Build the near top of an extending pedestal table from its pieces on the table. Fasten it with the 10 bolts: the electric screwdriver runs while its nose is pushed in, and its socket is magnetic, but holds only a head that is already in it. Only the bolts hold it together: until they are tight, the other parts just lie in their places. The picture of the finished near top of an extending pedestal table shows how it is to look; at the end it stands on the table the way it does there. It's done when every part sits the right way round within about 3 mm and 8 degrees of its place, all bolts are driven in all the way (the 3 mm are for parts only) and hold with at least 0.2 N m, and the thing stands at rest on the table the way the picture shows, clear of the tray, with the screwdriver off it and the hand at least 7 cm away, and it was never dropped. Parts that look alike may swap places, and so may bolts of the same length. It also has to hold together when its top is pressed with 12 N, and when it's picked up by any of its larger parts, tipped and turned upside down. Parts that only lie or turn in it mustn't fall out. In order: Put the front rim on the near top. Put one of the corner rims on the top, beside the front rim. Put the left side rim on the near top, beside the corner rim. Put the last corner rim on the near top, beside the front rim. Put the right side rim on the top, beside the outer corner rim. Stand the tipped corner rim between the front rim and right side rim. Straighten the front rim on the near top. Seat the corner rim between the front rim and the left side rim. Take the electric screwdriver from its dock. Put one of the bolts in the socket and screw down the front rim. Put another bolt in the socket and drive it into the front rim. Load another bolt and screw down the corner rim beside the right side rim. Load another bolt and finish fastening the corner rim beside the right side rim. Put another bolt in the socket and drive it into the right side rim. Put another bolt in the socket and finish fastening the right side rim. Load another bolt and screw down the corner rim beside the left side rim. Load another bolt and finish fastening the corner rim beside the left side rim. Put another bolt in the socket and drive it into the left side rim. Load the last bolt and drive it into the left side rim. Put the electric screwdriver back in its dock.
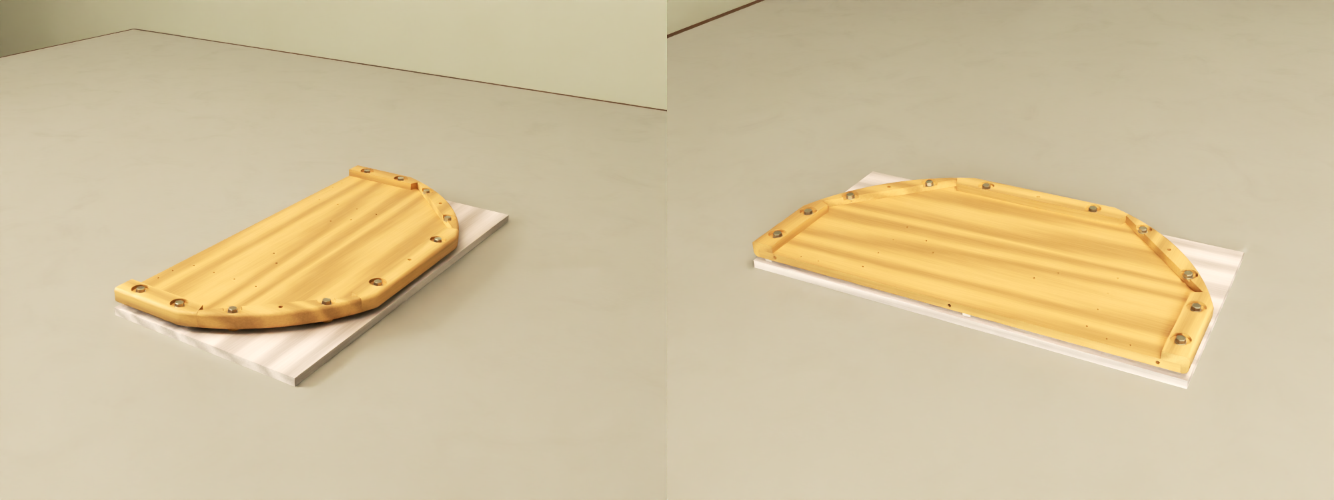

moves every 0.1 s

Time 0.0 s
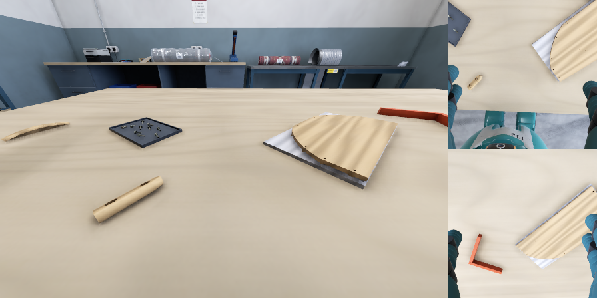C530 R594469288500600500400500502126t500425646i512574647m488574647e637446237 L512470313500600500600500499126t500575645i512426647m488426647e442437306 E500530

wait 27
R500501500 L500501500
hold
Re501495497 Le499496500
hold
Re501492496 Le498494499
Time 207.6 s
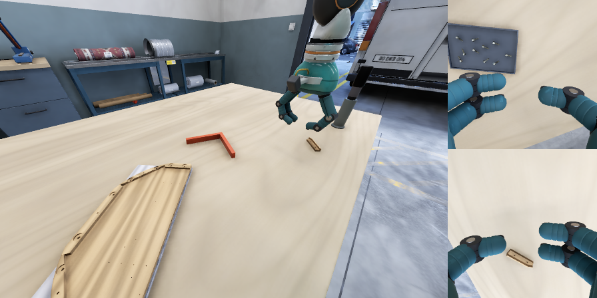C536 R549545336504600504438500578030t500476629i512523631m488523630e606445316 L398535219499600500598501522030t500524629i512477631m488477631e397450149 E454536

R544496531499519502500
R542497533499519502500
R537497528499516502500
R531496521499513502500
R522497514499509501500
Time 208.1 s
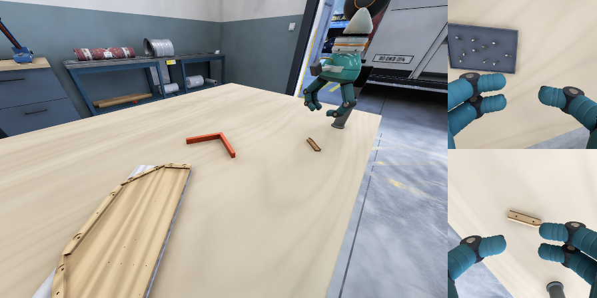C536 R572542352500600500467500595030t500476629i512523631m488523630e610437309 L398535219499600500598501522030t500524629i512477631m488477631e397450149 E454536

R513498508500505500500
R506499504500503500500
hold
hold
hold
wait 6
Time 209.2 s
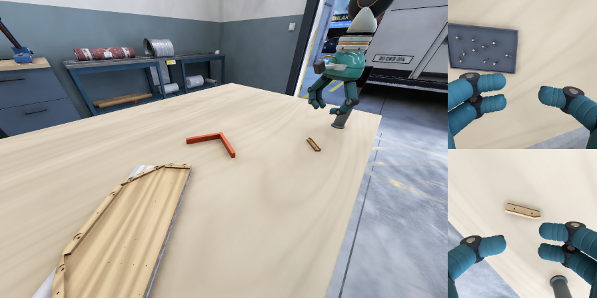C536 R574542354500600500471500596030t500476629i512523631m488523630e610436308 L398535219499600500598501522030t500524629i512477631m488477631e397450149 E454536

hold
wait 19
R500500500500498500500
R500501500500494500500
R501504501500488500500
R502507502500478500500
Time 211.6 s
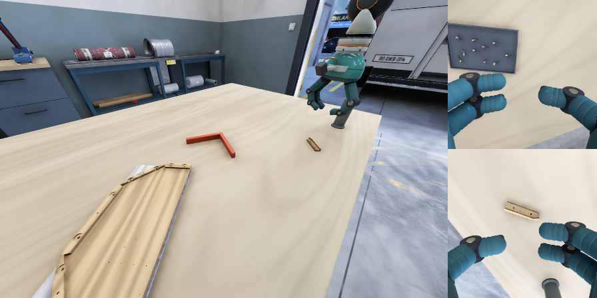C536 R575543354500600500457500590030t500476629i512523631m488523630e610437309 L398535219499600500598501522030t500524629i512477631m488477631e397450149 E454536

R502510502500468500500
R503512502500463500500
R503512502500460500500
R503513502500458500500
R503514502500460500500
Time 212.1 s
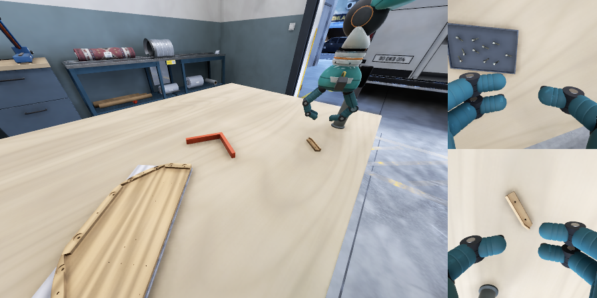C536 R576549355500600500411500545030t500476629i512523631m488523630e610440311 L398535219499600500598501522030t500524629i512477631m488477631e397450149 E454536

R503516502500464500500
R502518502500471500500
R501520501500483500500
R500520501500492500500
R500516500
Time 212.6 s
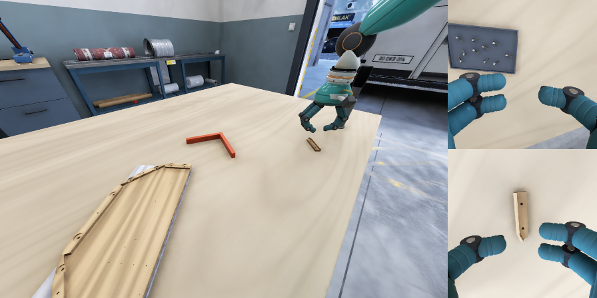C536 R577559356500600499400500502030t500476629i512523631m488523630e608446315 L398535219499600500598501522030t500524629i512477631m488477631e397450149 E454536

R500510500
R500505500
hold
hold
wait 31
R500504496
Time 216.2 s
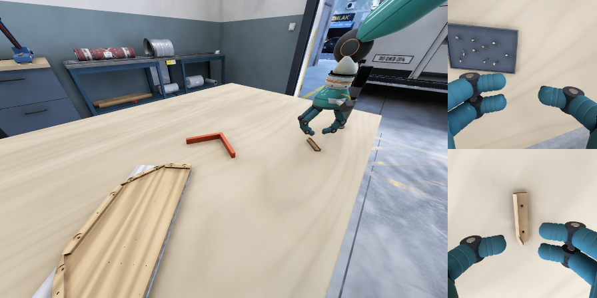C536 R577562356500600500400500502030t500476629i512523631m488523630e608448316 L398535219499600500598501522030t500524629i512477631m488477631e397450149 E454536

R501509491
R501515486i500499500
R500519485
R499518489
R500514495
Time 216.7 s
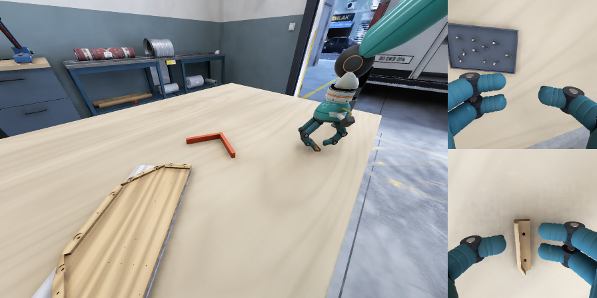C536 R577570349500600499400500502030t500476629i512523631m488523630e607451317 L398535219499600500598501522030t500524629i512477631m488477631e397450149 E454536

R500510499
R500507500
hold
R500501500
hold
hold
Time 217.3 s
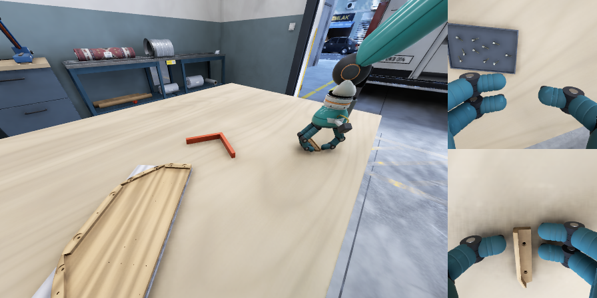C536 R577573349500600500400500502030t500476629i512523631m488523630e607454318 L398535219499600500598501522030t500524629i512477631m488477631e397450149 E454536

hold
Rt500502500i500498500m500498500
Rt500505500i500495500m500495500
hold
Rt500504500i500495500m500495500
Rt500503500i500495500m500495500
Ri500495500m500495500
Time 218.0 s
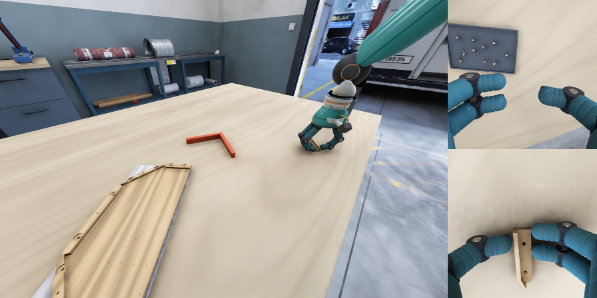C536 R577573349500600500400500502017t500481629i512516631m488516631e607454318 L398535219499600500598501522030t500524629i512477631m488477631e397450149 E454536

Rt500503500i500495500m500495500
Rt500503500i500495500m500495500
Rt500499500i500495500m500499500
Rt500501499i500499499m500499499
Rt500503498i500498498m500498498
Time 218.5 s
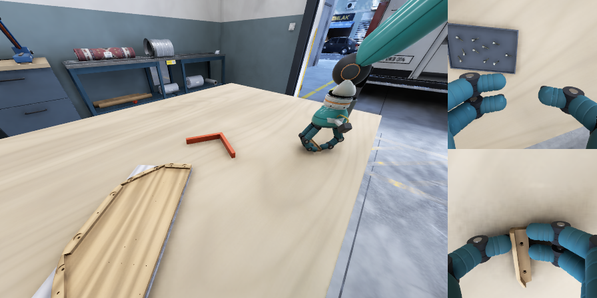C536 R577573349500600500400500502014t500482630i512512631m488513631e607454318 L398535219499600500598501522030t500524629i512477631m488477631e397450149 E454536

Rt500506497i500498498m500496498
Rm500497498
Rt500505498i500496499m500495499
Ri500496498m500495498
hold
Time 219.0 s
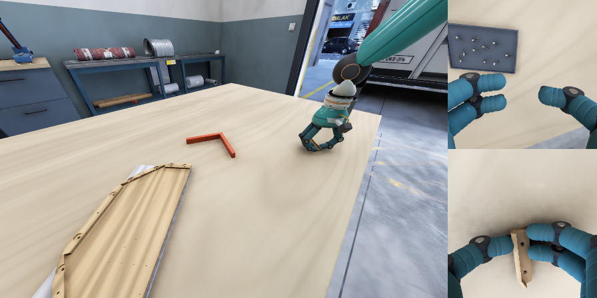C536 R577573349500600500400500502011t500484629i512512630m488513630e607454318 L398535219499600500598501522030t500524629i512477631m488477631e397450149 E454536

hold
hold
hold
hold
hold
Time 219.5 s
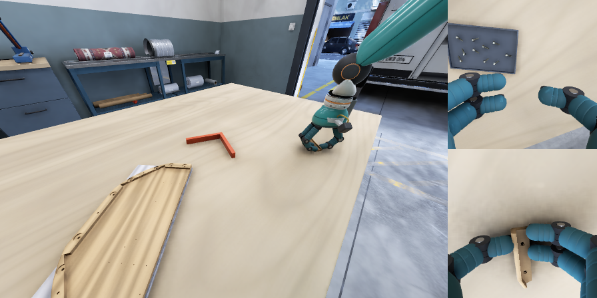C536 R577573349500600500400500502011t500484629i512512630m488512630e607454318 L398535219499600500598501522030t500524629i512477631m488477631e397450149 E454536

hold
hold
hold
hold
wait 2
R501498500 L502500502501503499500
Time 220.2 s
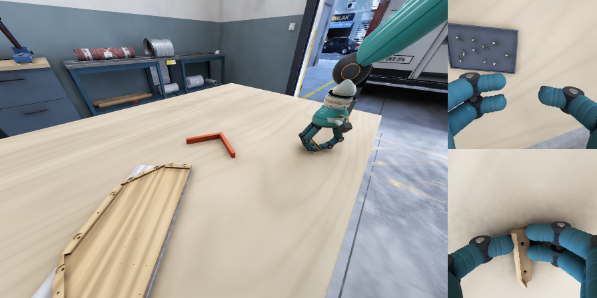C536 R577573349500600500400500502011t500484629i512512630m488512630e607453318 L398535219499600500598501522030t500524629i512477631m488477631e397450149 E454536

R501491501 L505500505503509497500
R499482501 L509501509506516496500
R497472500500502501500i500496498 L514501513511525494500
R489471496497506503500 L518502516514531493500
R475477488493512506500 L518504517516533495500
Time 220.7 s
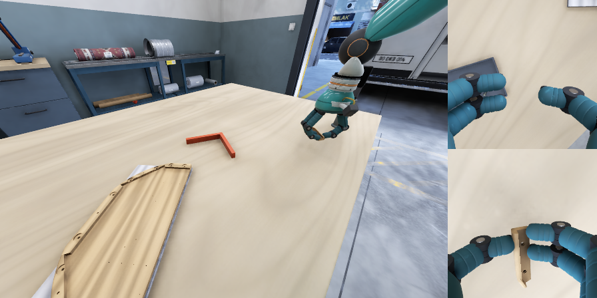C536 R573561348497600497400497508010t500484628i512512630m488512630e608446315 L405536226512598515597491478030t500524629i512477631m488477631e397452148 E454536

R464486482490517509500 L519505518518532496500
R457490480488519510500 L519504519519532497500e499506498
R453492477487520509500 L519503520520532499500
R451492476486520508500 L519502521521531501500
R450491475485519508500 L519502520523529502500
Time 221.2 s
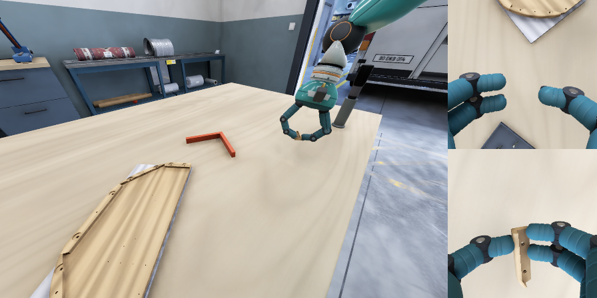C536 R551555337478596481410488542010t500485628i512512630m488512630e607447317 L415537236529589535570505429030t500524629i512477631m488477631e396456147 E454536

R450494474484519508500t500503499 L519504518524528503500
R451495475483519507500e490514512 L519504518525528505500
R453493477482518506500 L519504519526527506500
R455493478481517505500 L518504520527525507500
R457494477481517504500 L518504520528523508500
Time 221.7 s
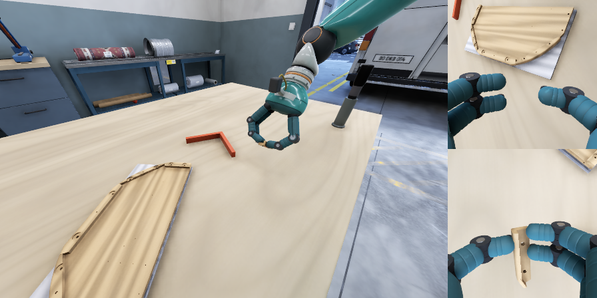C536 R521551321456581461434501575010t500484628i512512630m488512630e601455323 L427538249546569556521553418030t500524629i512477631m488477631e396468147 E454536

R456495476480516504500 L519504520529522510500
R455494476479515503500e483520512 L519503519530521511500
R454494476479515503500t500504499i500495498m500495498 L519504518530519512500
R454494477479514502500 L518505518531517512500
R455496475477512501500e483535508 L519506519532515513500
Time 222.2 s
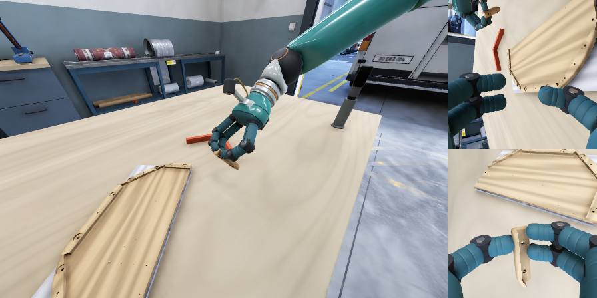C536 R495548307440559447457532584010t500485629i512511631m488512631e592468329 L438541260558543569481589459030t500524629i512477631m488477631e400492147 E454536

R454492476477511501500m500495497e485540504 L520504519532513514500
R455491476477511501500i500495497e485544500 L521504520532511514500
R455493476476510500500e483548497 L522504521533509515500
R455497476476509500500e479553493 L522505521528506513500
R454496477476508500500e476553489 L521505522519504509500
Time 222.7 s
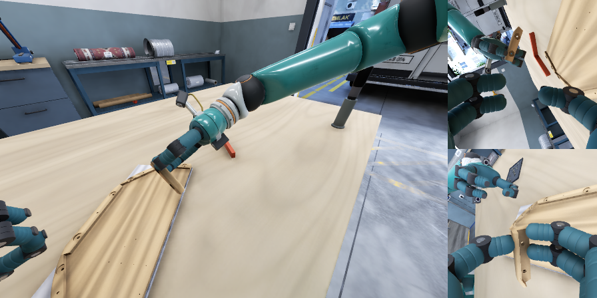C536 R470543294429532438471568568010t500485629i512511631m488512631e582493329 L450543271563517576456588517030t500524629i512477631m488477631e414520152 E454536

R458494481477506499500e476548486 L517503520511502505500
R463495483480504499500e476543484 L513503514
R471496487485503500500e481533486 L508501508501500501500
R482497492491502500500e488521489 L503500503
R492500496495501499500
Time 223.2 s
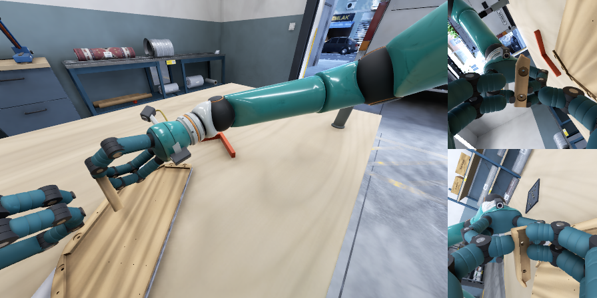C536 R454541287425515435476585547010t500485629i512511631m488511631e570513322 L455543277563514576453585523030t500524629i512477631m488477631e418526158 E454536

R497499498498501500500
L500501500
Rt500503499
hold
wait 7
Rt500503500
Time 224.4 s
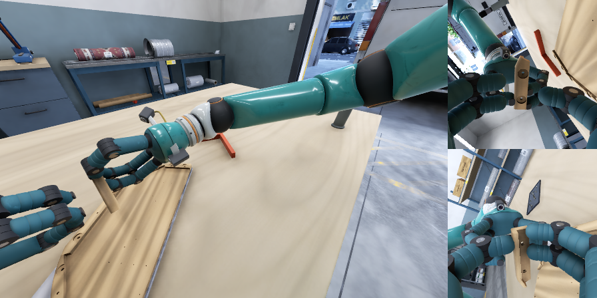C536 R453541286425514435476585546010t500485629i512511631m488511631e570514321 L455544277563514576453585523030t500524629i512477631m488477631e418526158 E454536

hold
hold
hold
Rt500504499
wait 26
L501500501
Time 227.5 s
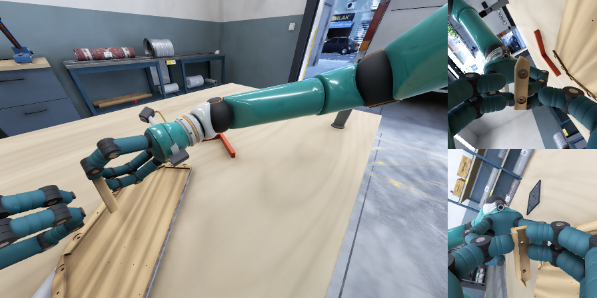C536 R453541286425514435476585546010t500484630i512511631m488511631e570514321 L455544277563514576453585523030t500524629i512477631m488477631e418526158 E454536

L504502505501501499500
L508503510503502497500
L510503512
L510502512502501499500
R500500500 L508501510e502503510
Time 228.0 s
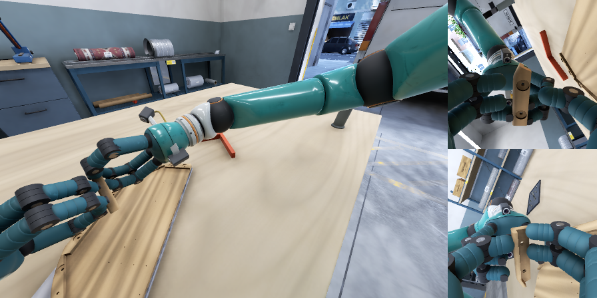C536 R453541286425514435476585546010t500484630i512511631m488511631e570514321 L460545282566509575457586527030t500524629i512477631m488477631e422530164 E454536

L505501507
L503500503
hold
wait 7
Lt500498500i500503499m500502500
Lt500495500i500505499m500505500
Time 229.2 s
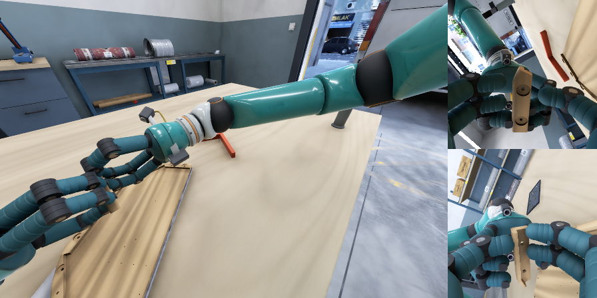C536 R453541286425514435476585546010t500484630i512511631m488511631e570514321 L461545283565509575456586527029t500524629i512477631m488477631e422530165 E454536

Li500505500
Li500505500m500505500
Lt500498500i500505500m500505500
Lt500498500i500505500m500505500
Lt500497500i500505500m500505500
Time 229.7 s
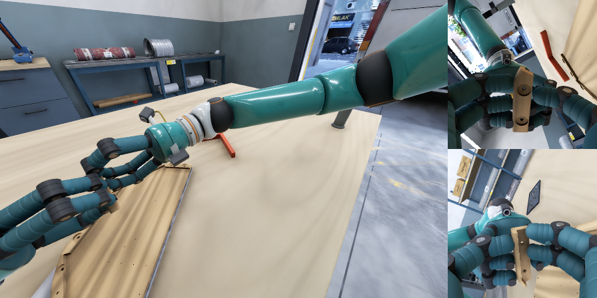C536 R453541286425514436476585546010t500484630i512511631m488512631e570514321 L461545283565509575456586527016t500518629i512485631m488485631e422530165 E454536

Lt500497500i500501500m500499500
Lt500496500i500499500
Lt500500499i500501499m500502499
Ri500494496 Lt500499498i500504498m500505498
Lt500498497i500507497m500507497
Lt500497498i500506498m500506498
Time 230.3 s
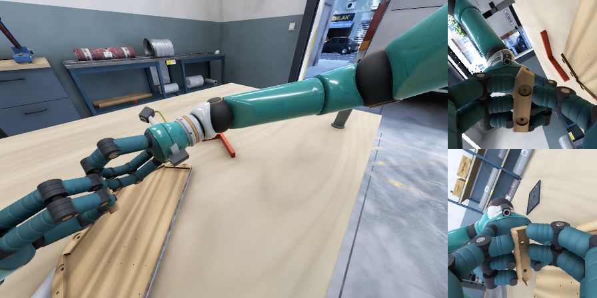C536 R453541286425514435476585546010t500485630i512511631m488512631e570514321 L461545283565509575456586527013t500516629i512486630m488486630e422530165 E454536

Lt500496498
hold
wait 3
Rt500503499i500495497m500495497
Rt500501500i500498499m500498499
Rt500499500i500501500m500501500
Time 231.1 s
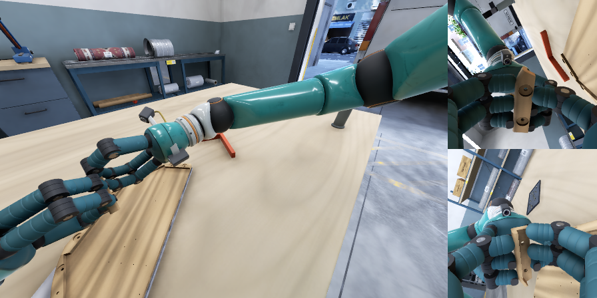C536 R453541286425514435476585546010t500485630i512512631m488512631e570514321 L461545283565509575456586527013t500516629i512487630m488486630e422530165 E454536

Rt500498500i500502500m500502500
Rt500496500i500503500m500503500 Lt500496499
Rt500495500i500504500m500504500
Rt500492500i500510499m500509499 L500500500500500499500
Rt500495500 Lt500496498
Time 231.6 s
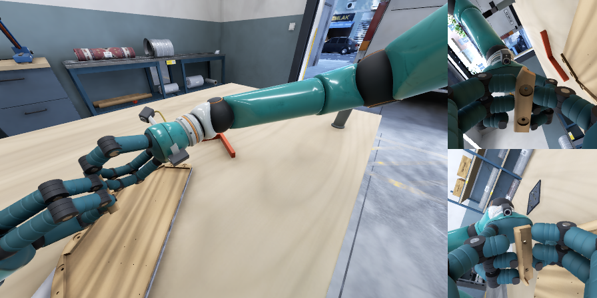C536 R453541286425514435476585546024t500478630i512518631m488519631e570514321 L461545283565509575457586527013t500517629i512487630m488487630e422530165 E454536

hold
Ri500503500m500503500
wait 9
E504500
E522500
E552500
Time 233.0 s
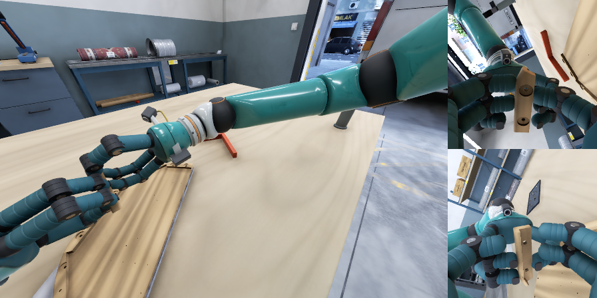C536 R454541287424514436477585546030t500476630i512523630m488523631e571514320 L461545284566509574457586528012t500516629i512487630m488487630e421530166 E456536

E586500
E613500
E626500
E623500
E604500
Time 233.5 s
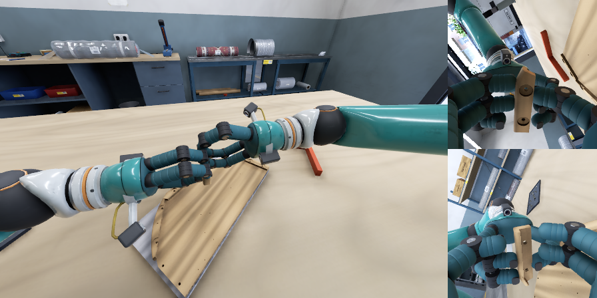C536 R488541301403514483503585552030t500476630i512523630m488523631e606515272 L493545295595509531477586545012t500516629i512487630m488487630e400530213 E489536

L501500500 E572500
hold
hold
hold
hold
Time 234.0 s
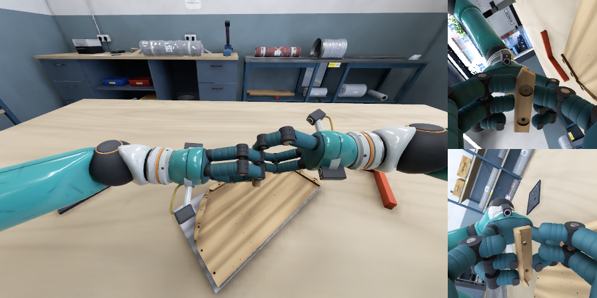C536 R512540303402514514519585548030t500476630i512523630m488523631e615514239 L515544296600509501492586550012t500516629i512487630m488487630e401530247 E503536

hold
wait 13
R505500500 L495499500
R512499499e502504491 L488499500501500501500
R520496498502499498500 L485498501508500504500
R527494496504499495500 L485498503517501509500
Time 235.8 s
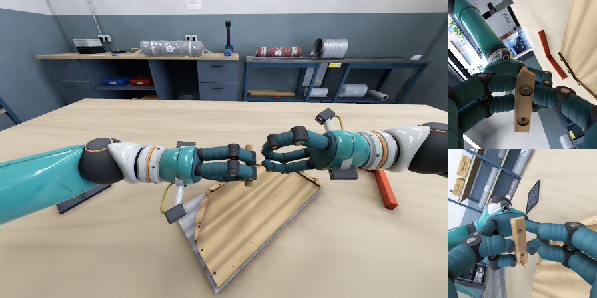C536 R520540306402515514520585549030t500476630i512523630m488523631e619514238 L513544299599512500490583555012t500516629i512487630m488487630e399528250 E503536

R525494496509498488500 L487497505523502514500e479474515
R517496496514495482500 L490498506527503517500
R512496497517493479500 L491498507528505518500
R511497496517492478500 L491499506528507518500
R511496496516491477500 L491499504528509519500e491464523
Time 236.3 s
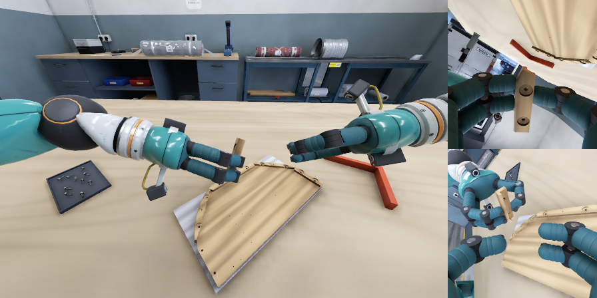C536 R530538303411543513538559571030t500476630i512523630m488523631e628496240 L507544302592540506477540589012t500516629i512487630m488487630e390512260 E503536

R510497496515489477500 L492500502526511519500
R510496496515487478500 L492501499525512520500
R510497496513486478500 L492504494524514520500
R510496497512485478500 L492505490524516520500
R510497497511484478500 L492508486522517521500
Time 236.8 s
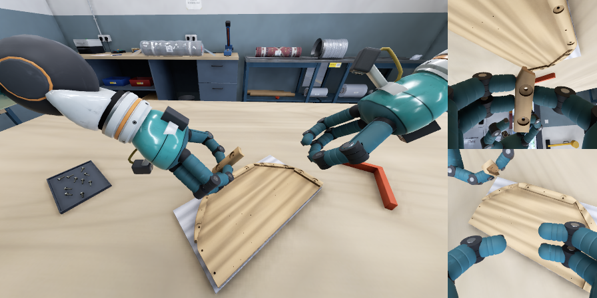C536 R535537301430571510537523590030t500476630i512523630m488523631e630480247 L503546301576564511493492599012t500516629i512487630m488487630e389499269 E503536

R510497497510483478500 L492510482520518521500
R511496497509482478500 L492511477519519521500
R510497496507481479500 L492512474517520522500
R510497496506480479500 L492512472516522522500
R509498497504480479500 L492513471514523522500
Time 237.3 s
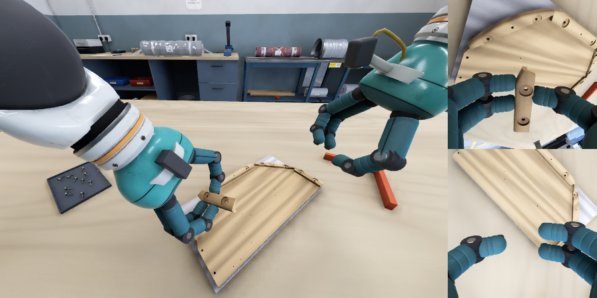C536 R542536300462592505507497600030t500476630i512523630m488523631e625472256 L497552290550585516537462585012t500516629i512487630m488487630e395494276 E503536

R508497497502480479500 L492514472512523522500
R507498497501481481500 L494517477508519518500
R507498498500483484500 L497520483505514513500
R505499498499487488500 L498519490503508508500
R503499498499492492500 L499513496501503503500
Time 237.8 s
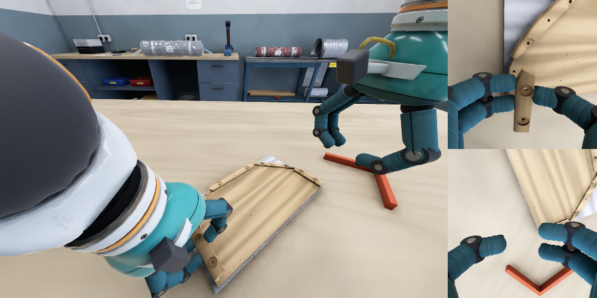C536 R547535298495600501471498596030t500476630i512523630m488523631e617469266 L494562277527594519575467558012t500516629i512487630m488487630e406496282 E503536

R502500499500496496500 L499508499
R500500500500499499500
hold
hold
hold
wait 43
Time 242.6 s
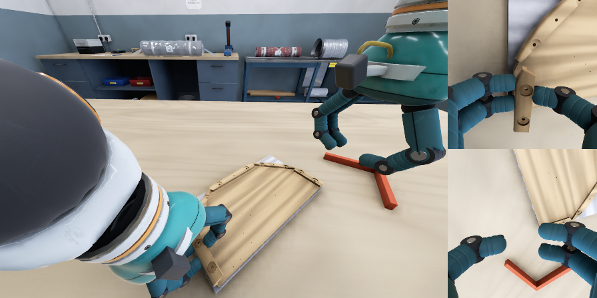C536 R548535298500600500466500594030t500476630i512523630m488523631e616468267 L493564277526595519576468557012t500516629i512487630m488487630e406497282 E503536

L499503499
L498506498
L497509498
L497510499501500500500
L499509500
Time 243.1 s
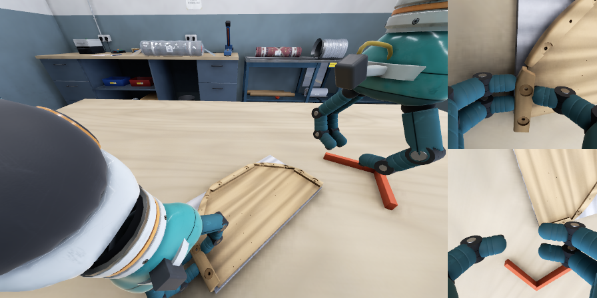C536 R548535298500600500466500594030t500476630i512523630m488523631e616468267 L492569276526595520576468557012t500516629i512487630m488487630e405499280 E503536

L500507500
L500505501
L500504502
L501502502
hold
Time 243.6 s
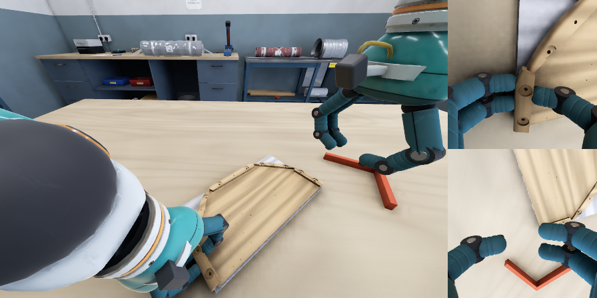C536 R548535298500600500466500594030t500476630i512523630m488523631e616468267 L492571277526595520576468557012t500516628i512487630m488487630e405500280 E503536

L500501501
hold
L500501501
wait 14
Lt500497499
L501501501t500499500i500502499m500502499
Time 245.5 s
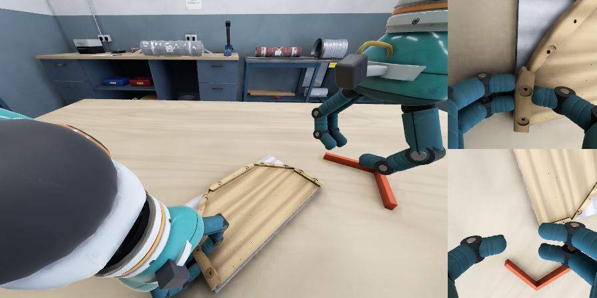C536 R548535298500600500466500594030t500476630i512523630m488523631e616468267 L492571277526595520576468557012t500516628i512487630m488487630e405500280 E503536

L502500502t500501500i500499500m500499500
L502500502t500502500i500498500m500498500
L503500502t500503500i500497500m500497500
L503499502t500503500m500497500
L502499502t500501500
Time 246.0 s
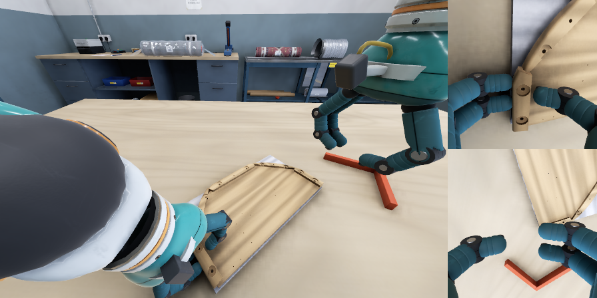C536 R548535298500600500466500594030t500476630i512523630m488523631e616468267 L493570278526595520576468557019t500519628i512483631m488483631e406500281 E503536

L502500502
hold
hold
Li500501499
Lm500501499
